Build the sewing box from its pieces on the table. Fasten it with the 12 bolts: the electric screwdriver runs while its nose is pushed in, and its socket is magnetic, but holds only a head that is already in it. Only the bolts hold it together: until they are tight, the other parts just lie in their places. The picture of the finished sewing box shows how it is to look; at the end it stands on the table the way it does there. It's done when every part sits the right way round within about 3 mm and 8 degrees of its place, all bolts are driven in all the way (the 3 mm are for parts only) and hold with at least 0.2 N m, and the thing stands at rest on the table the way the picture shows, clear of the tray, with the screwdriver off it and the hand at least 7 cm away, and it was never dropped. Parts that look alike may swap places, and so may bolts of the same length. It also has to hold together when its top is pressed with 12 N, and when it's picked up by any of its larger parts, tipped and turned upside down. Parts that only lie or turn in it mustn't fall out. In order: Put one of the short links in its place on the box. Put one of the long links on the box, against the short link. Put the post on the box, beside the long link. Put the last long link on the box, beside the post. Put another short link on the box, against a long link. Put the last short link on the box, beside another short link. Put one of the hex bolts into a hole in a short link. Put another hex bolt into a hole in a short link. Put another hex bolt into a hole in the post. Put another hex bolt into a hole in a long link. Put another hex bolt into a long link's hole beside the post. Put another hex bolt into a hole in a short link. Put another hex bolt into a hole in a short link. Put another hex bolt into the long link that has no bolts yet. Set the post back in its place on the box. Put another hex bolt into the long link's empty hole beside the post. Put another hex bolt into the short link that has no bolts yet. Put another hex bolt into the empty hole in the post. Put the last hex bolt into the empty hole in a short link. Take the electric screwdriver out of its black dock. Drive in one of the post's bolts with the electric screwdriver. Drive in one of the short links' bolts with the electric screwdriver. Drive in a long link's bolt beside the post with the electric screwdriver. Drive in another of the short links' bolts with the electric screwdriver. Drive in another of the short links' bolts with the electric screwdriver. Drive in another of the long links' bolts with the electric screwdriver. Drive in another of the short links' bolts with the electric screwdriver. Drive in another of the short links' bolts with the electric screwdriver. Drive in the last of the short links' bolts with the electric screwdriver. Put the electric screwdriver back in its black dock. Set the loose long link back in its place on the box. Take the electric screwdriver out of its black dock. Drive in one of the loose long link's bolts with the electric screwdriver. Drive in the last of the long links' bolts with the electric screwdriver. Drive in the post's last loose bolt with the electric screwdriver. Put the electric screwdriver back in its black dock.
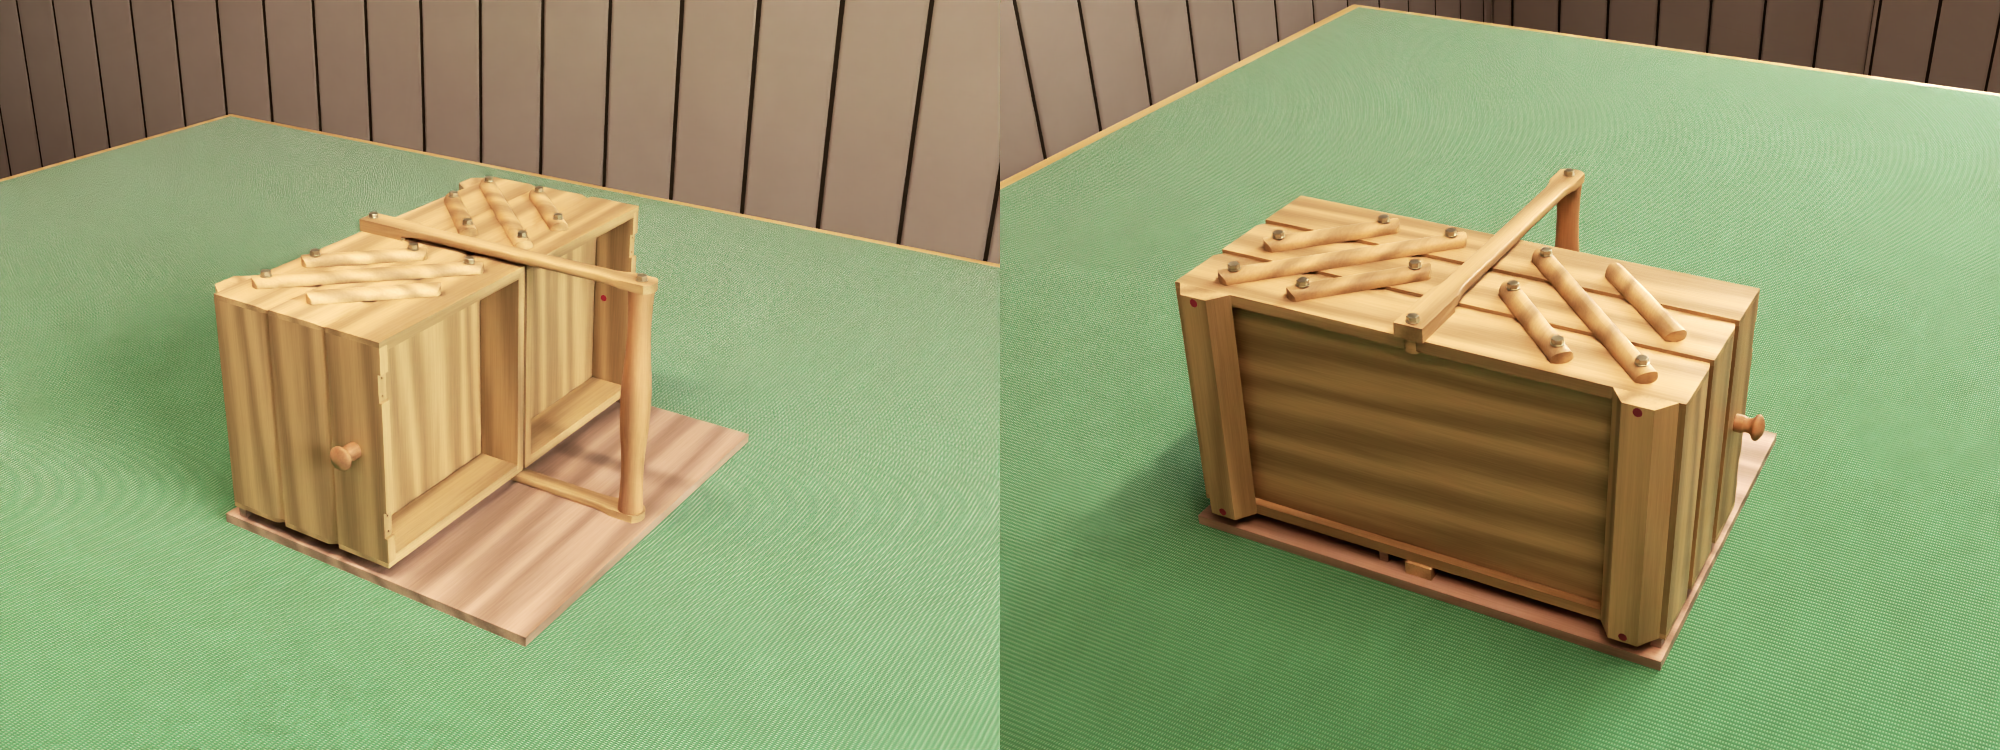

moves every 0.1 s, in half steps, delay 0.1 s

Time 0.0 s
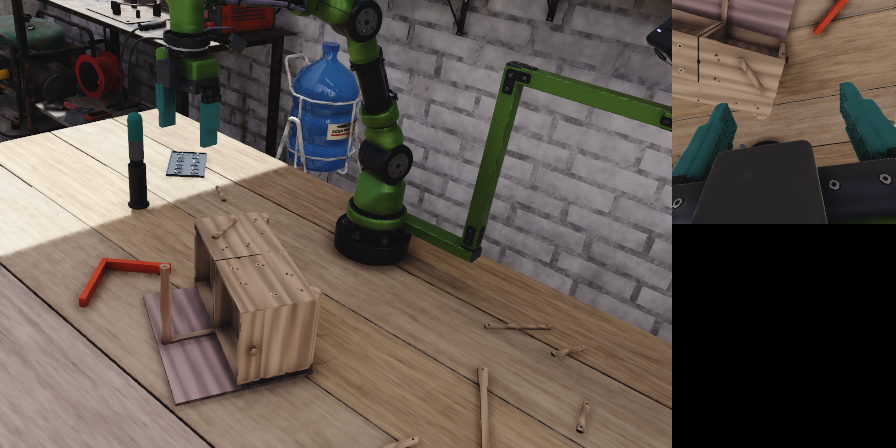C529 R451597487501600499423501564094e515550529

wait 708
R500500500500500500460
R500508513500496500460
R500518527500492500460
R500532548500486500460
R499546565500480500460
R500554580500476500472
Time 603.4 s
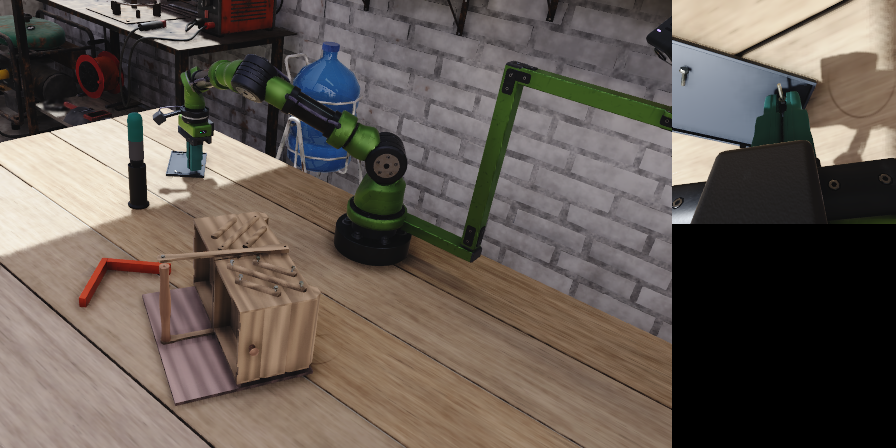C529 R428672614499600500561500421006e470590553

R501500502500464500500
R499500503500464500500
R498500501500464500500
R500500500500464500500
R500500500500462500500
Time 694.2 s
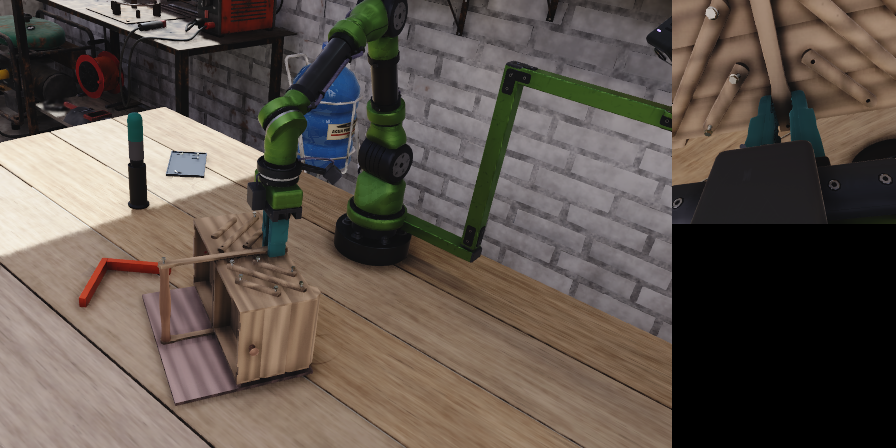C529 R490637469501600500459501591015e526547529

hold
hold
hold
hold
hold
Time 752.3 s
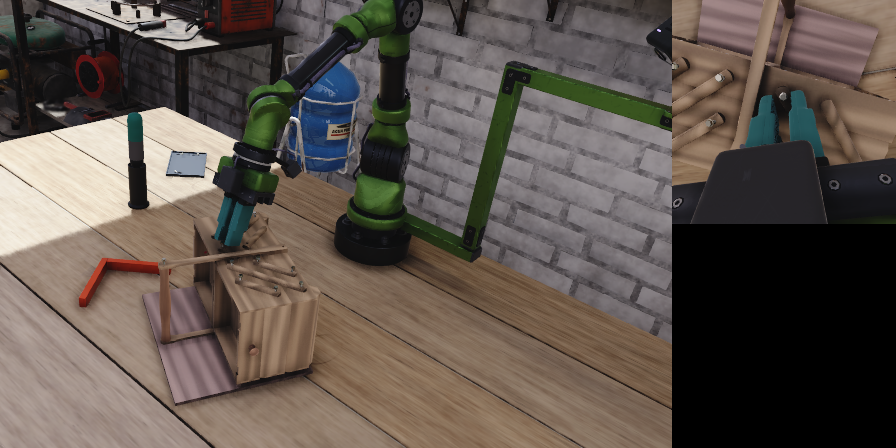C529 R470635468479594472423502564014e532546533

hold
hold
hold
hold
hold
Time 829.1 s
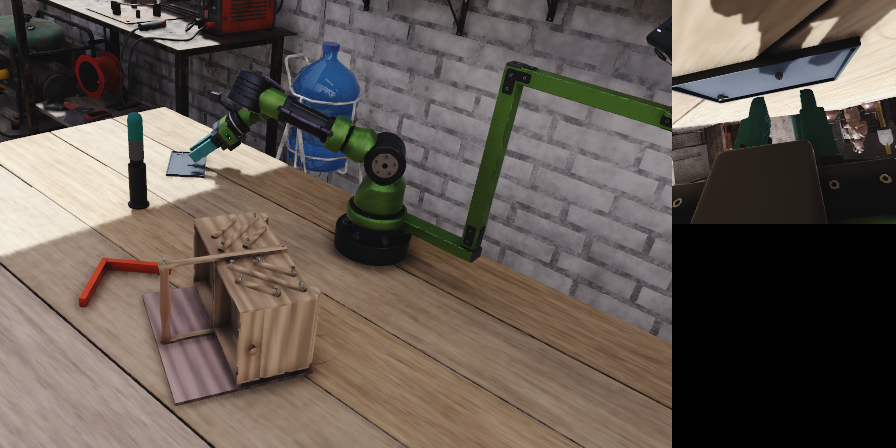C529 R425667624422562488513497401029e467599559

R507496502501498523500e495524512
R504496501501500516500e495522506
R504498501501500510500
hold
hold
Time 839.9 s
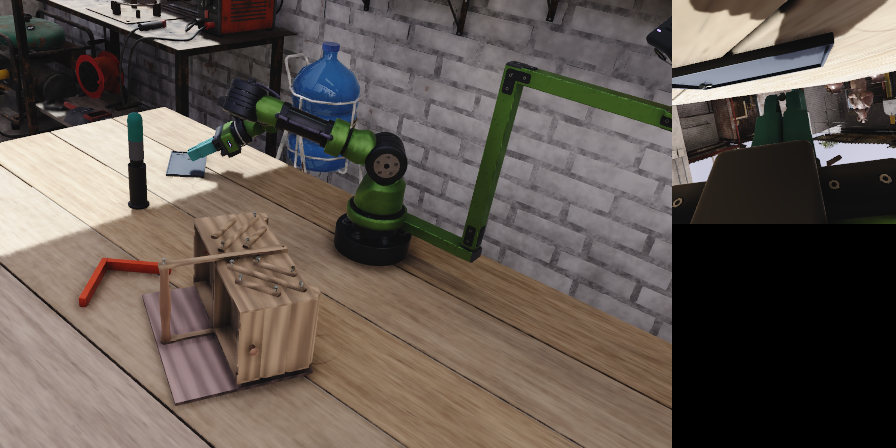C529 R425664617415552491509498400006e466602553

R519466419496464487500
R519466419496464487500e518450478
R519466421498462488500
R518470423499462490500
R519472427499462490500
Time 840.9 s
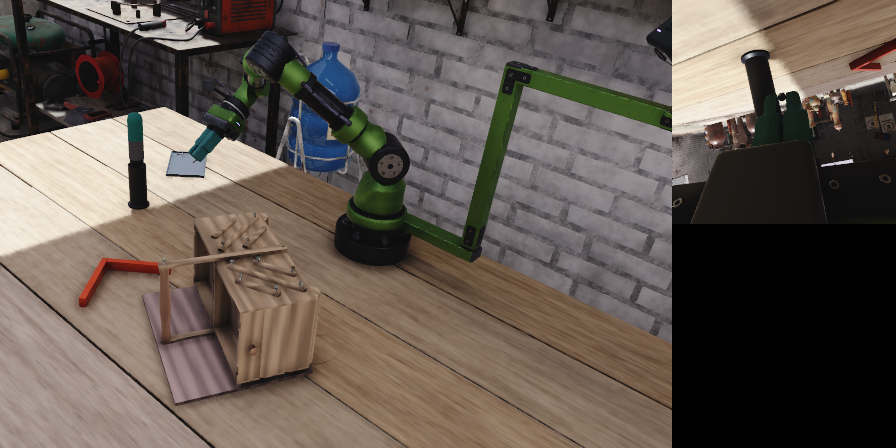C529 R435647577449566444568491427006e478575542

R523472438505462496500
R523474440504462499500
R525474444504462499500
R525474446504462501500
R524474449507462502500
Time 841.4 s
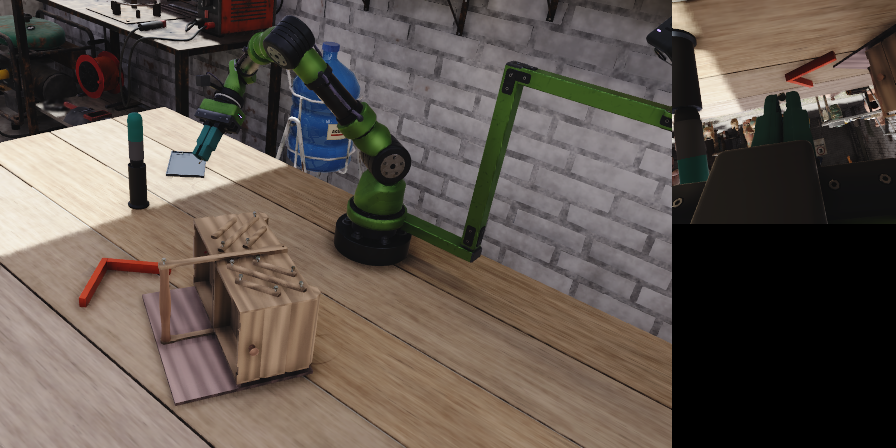C529 R442640562472570434589492454006e487567537

R524474449507462502500
R522474449505462503500
R522474449505462503500
R522474449506462505500
R520476450506464505500
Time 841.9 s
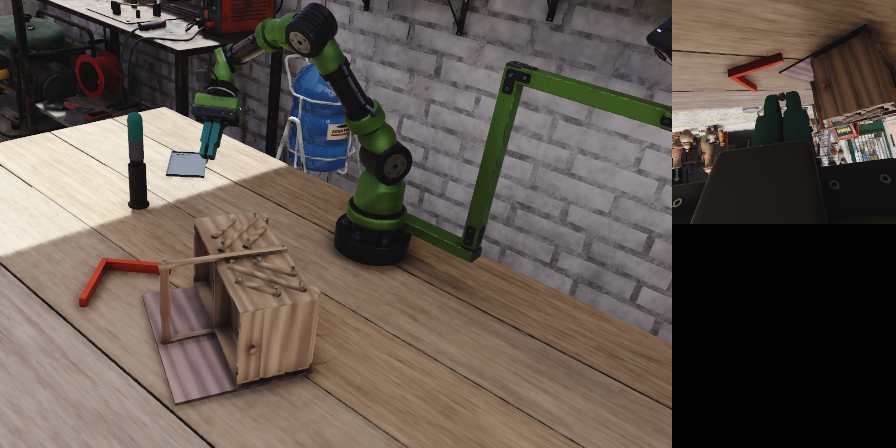C529 R448633548494573432599497488006e496559533

R521476454506464505500
R520476456506464506500e531484486
R520476456507464508500
R520478456507464508500
R520478458505464509500
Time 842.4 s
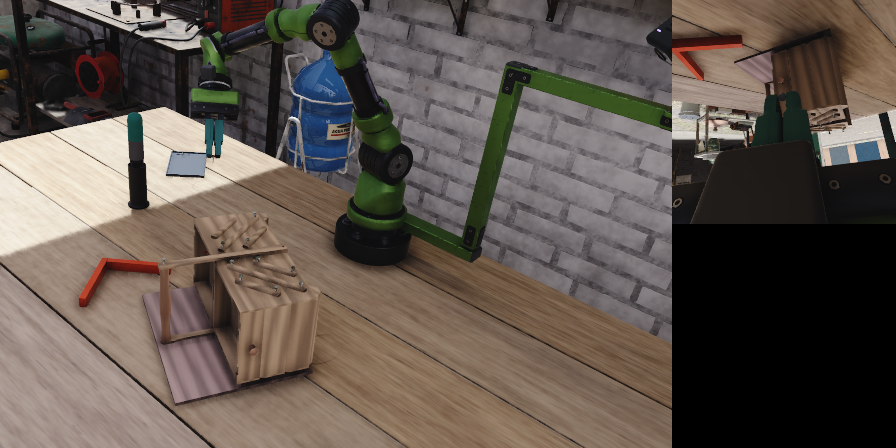C529 R454627536511578438598503521006e506554530

R520478458505464509500
R522480457505464511500
R520480458507464510500
R519480459507464510500
R518480463508466512500
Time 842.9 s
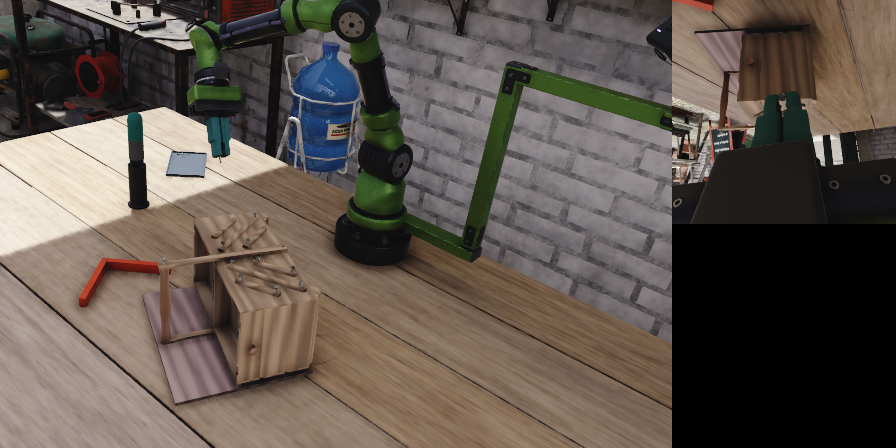C529 R459621524523583449585509552006e516550530

R518482465507466515500
R518482465507466515500
R518484465507466515500
R518486465507466515500
R520488464506466513500
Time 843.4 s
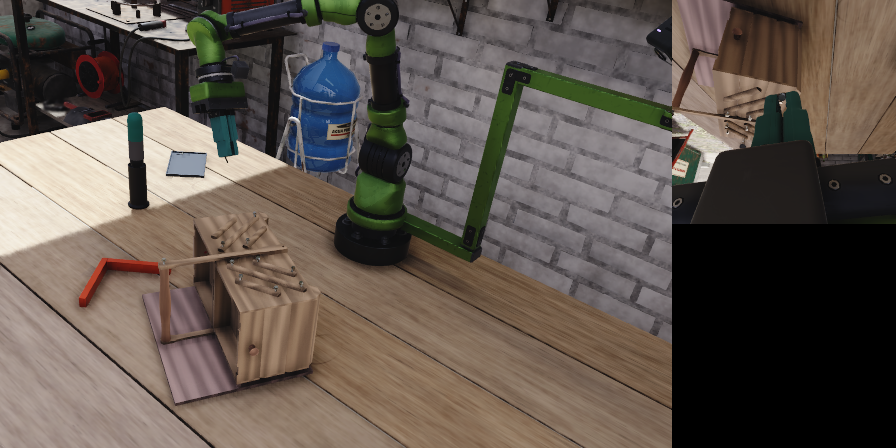C529 R464617515525589462562515577006e524547533

R520490464505468515500
R520492462505468515500
R520494464505466515500
R518496465503466516500
R518498465501466516500
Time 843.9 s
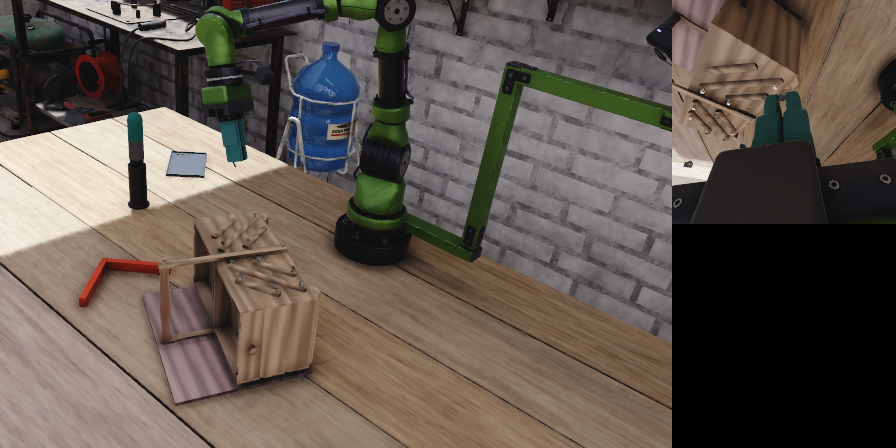C529 R470614505522594474533518593006e531545538

R520498464501466516500
R520498464501466516500
R522502464499466517500
R522504464499468517500
R522506464500468519500
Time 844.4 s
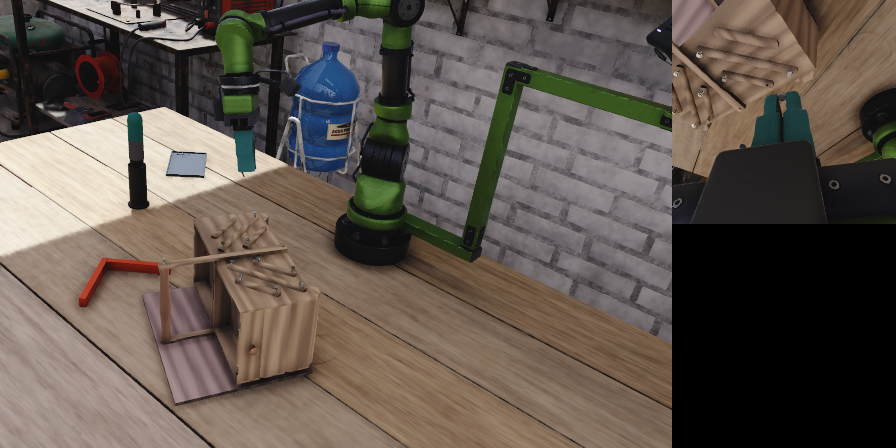C529 R475615496514597480499520598006e534544542

R522508464498468520500
R524512463497468518500
R524514463497468518500
R525516465498468520500
R526518469498468521500
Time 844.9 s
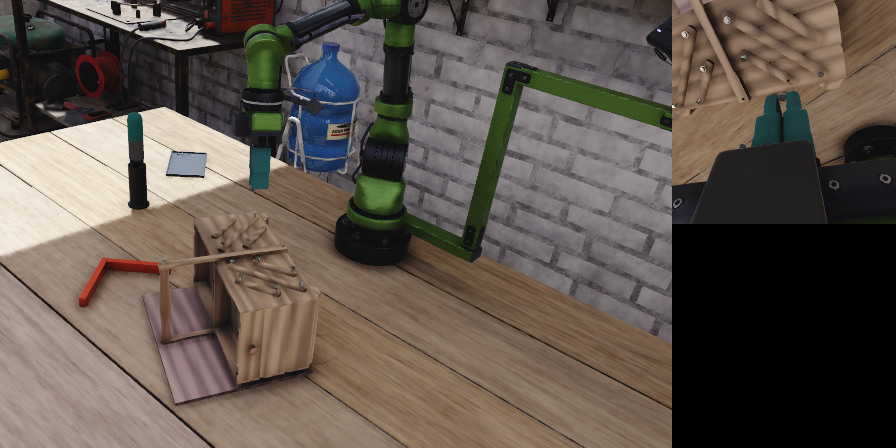C529 R481618486502598481467518593006e537544547

R528518470498468521500
R530516470498470521500
R528518470498470521500
R529518472496470522500
R530518474496470520500
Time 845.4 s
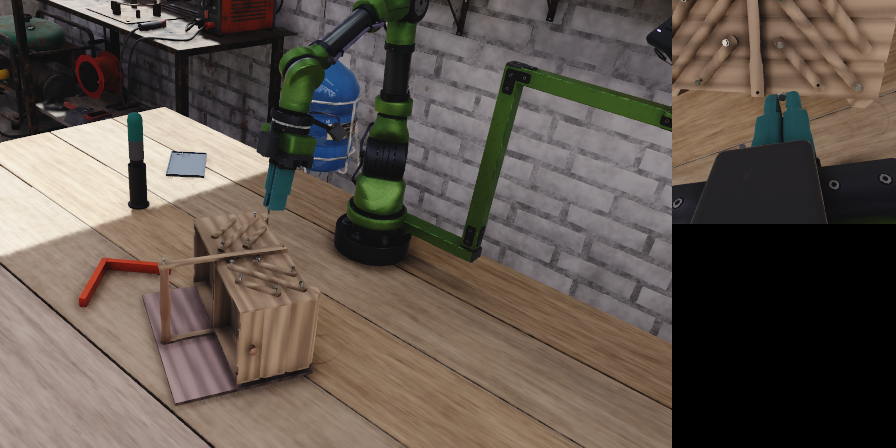C529 R489623478488597479439510579006e538544551

R528516475498474520500
R523518478498478515500
R519524486497484511500
R512528492498490507500
R506526498
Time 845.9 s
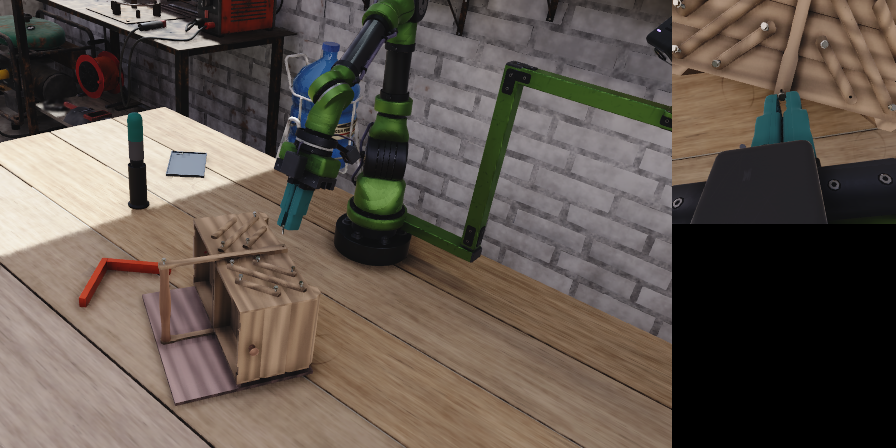C529 R495628473479594473424502565006e539544553

R500520500
hold
hold
R501500502
hold
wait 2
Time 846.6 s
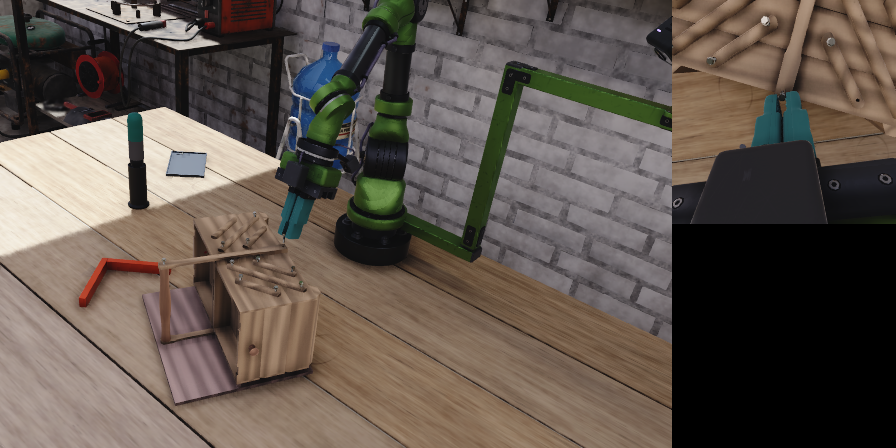C529 R495631473479594472423501564006e538544551

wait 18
R500502500
R501504497
R502504499
R500504500
R498504501
R498504501
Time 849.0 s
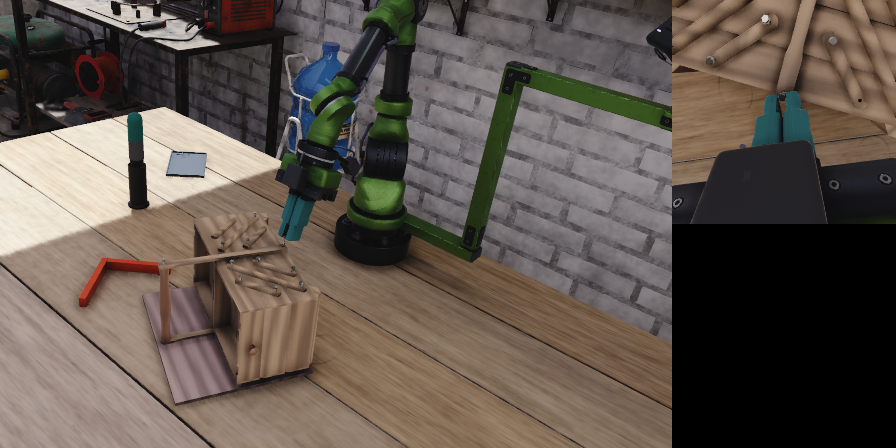C529 R496632472479594472423501564006e538544551

R500504500
R499504498
R499504498
R500502500
hold
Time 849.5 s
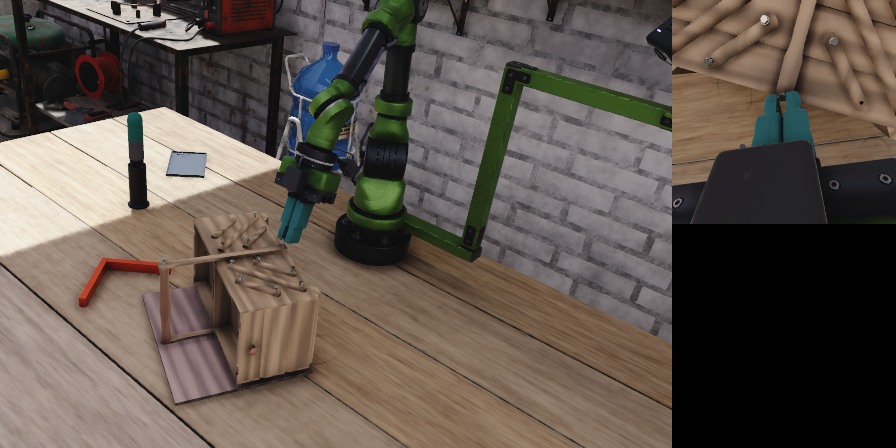C529 R495633472479594472423501564006e538544550

R500502500
R500504500
R500504500
R500502500
hold
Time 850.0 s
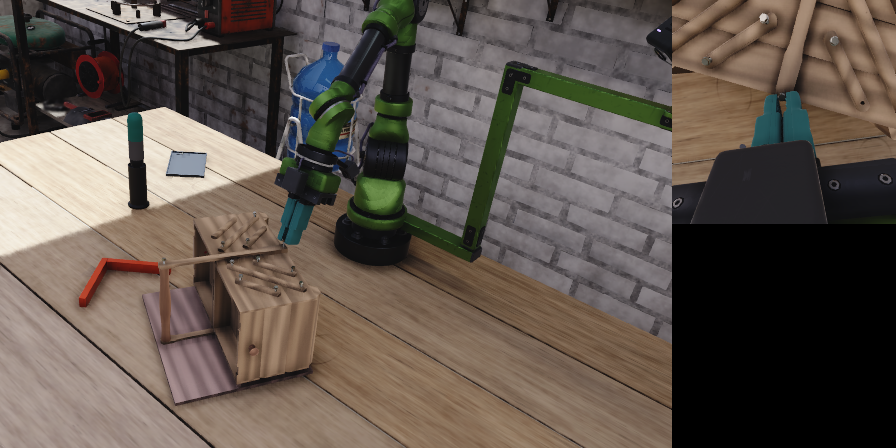C529 R495634472479594472423501564006e538544550

hold
hold
hold
hold
hold
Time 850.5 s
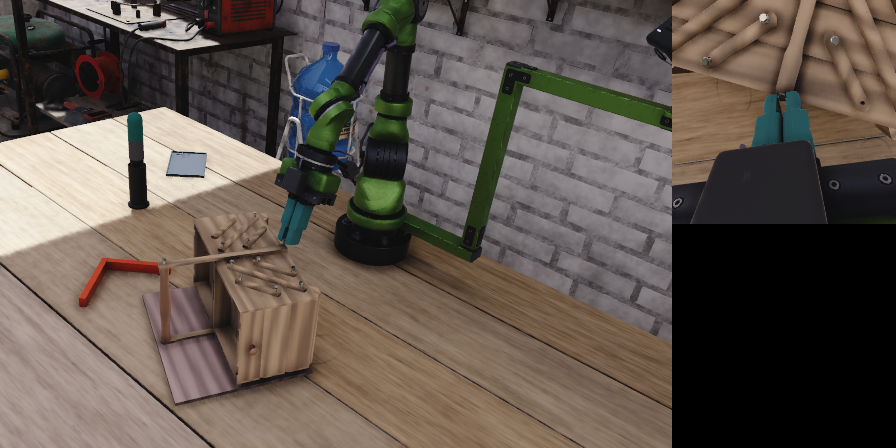C529 R495634472479594472423501564006e538544550

hold
R500500500500500500514
R500500500500500500508
hold
hold
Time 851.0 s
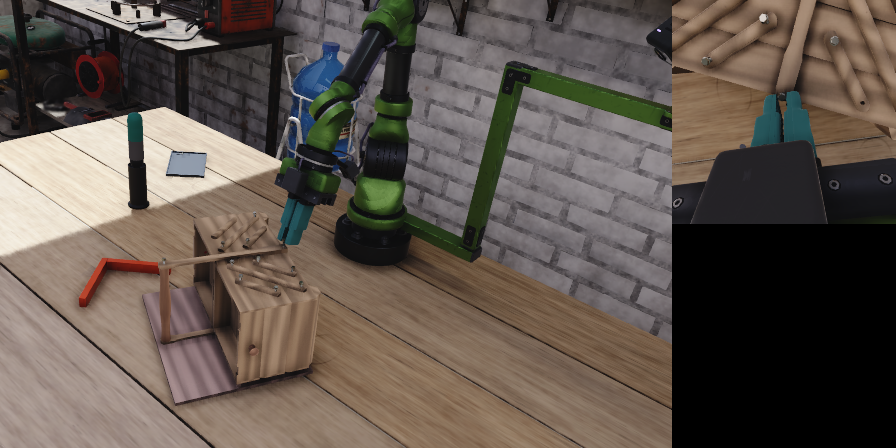C529 R495634472479594472423501564014e538544550

hold
hold
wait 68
R500492500
R498474501
R491462505499508498515
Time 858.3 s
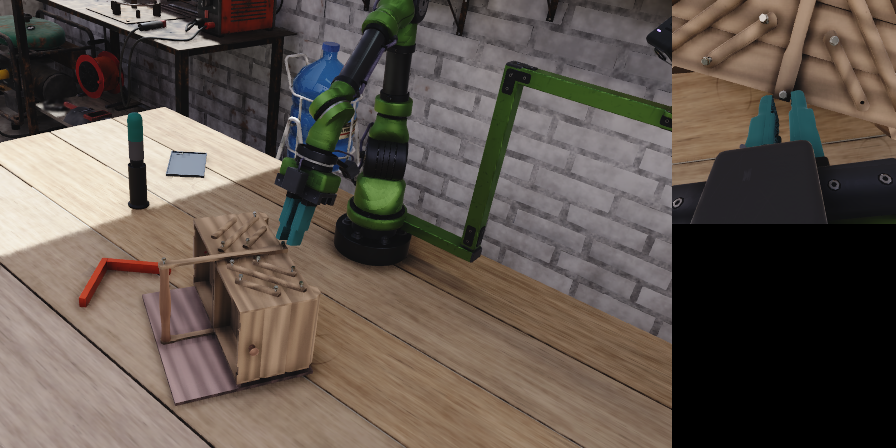C529 R496634472479594472423501564014e538544550

R478464517500520494500
R468470527501530489500e493502513
R461476531500534487500
R461478531498534488500
R460480533498536488500
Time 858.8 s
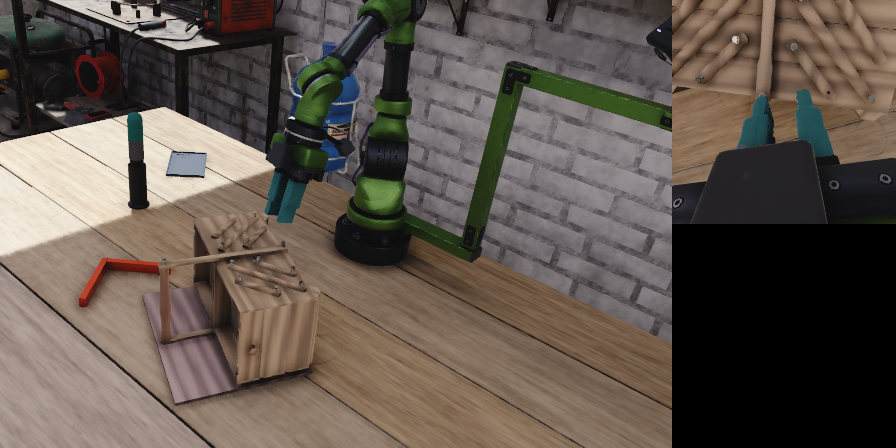C529 R489625477480595476437506577029e538544554

R463480537498536488500
R466478538496536489500
R466480538496536489500
R468484539498536488500
R469486541499536490500
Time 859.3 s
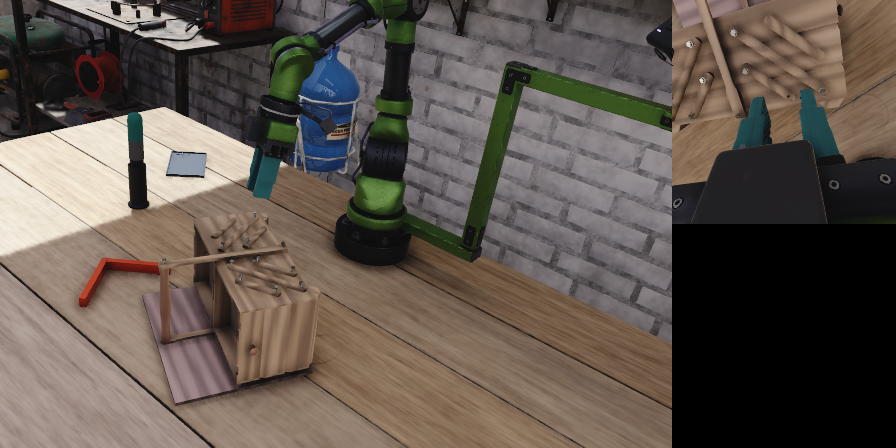C529 R480619487484597480467514593029e538544555

R469488543499536490500
R469490543497536490500
R471494542497538490500
R474496544497538490500
R474498544495536491500
